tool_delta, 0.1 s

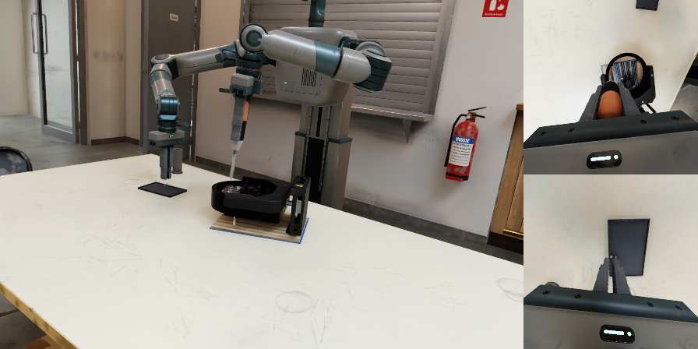R -319 433 1498, 0 100 0, -61 0 -79, 9. L -49 200 1150, -9 99 6, 25 -4 97, 35. Base. Camera 475, 2 26 97, 100 -8 0

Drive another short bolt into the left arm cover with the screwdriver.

R500500500500500500501 L475480502504492483490 B500500500
